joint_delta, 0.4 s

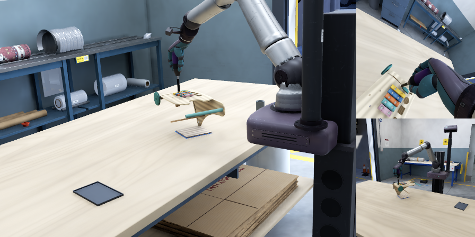R joints 16 39 -8 72 13 33 -11, 686 -212 278, 0 1 -100, 95 -31 0, 26, tips 15 25 124, 20 65 125, 4 66 125, -13 59 122, -28 61 109. Torso joints 676. Base. Camera -508 1315 622, 59 -75 -28, -80 -60 -6

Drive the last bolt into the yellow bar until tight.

R500503501507500490499485t503536486i500479492m500489496r500500500l500500500 B500500500
